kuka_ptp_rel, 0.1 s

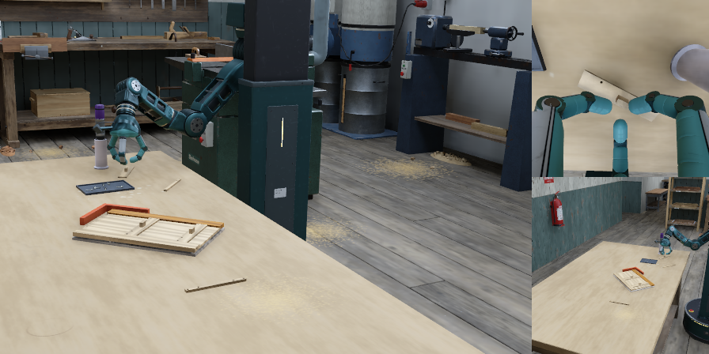R joints -99 41 87 32 -99 139, -57 505 31, 0 0 -100, 89 -46 0, 25, tips 0 -21 136, 18 10 137, -18 10 137. Torso joints 492. Base. Camera -2246 1133 593, 86 -45 -26, -45 -89 3

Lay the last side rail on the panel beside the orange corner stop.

PTP_REL {A1 0.05, A2 -0.74, A3 -0.15, A4 -0.03, A5 0.74, A6 -0.50}
GRIP(24.8)
